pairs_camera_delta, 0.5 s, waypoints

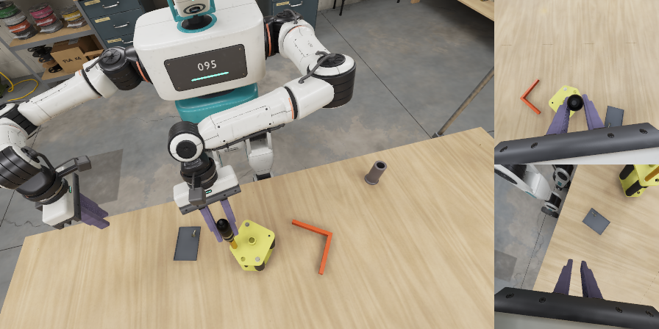R -390 148 634, 11 55 83, 44 72 -54, 20. L -50 164 571, 24 80 55, -93 36 -12, 29. Base. Camera 799, -11 -55 -83

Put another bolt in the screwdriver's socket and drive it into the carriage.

R: position x=+0 y=+0 z=+0 | L: position x=+1 y=+4 z=+5 grip=-10 | base forward=+0 left=+0 turn_left=+0.0
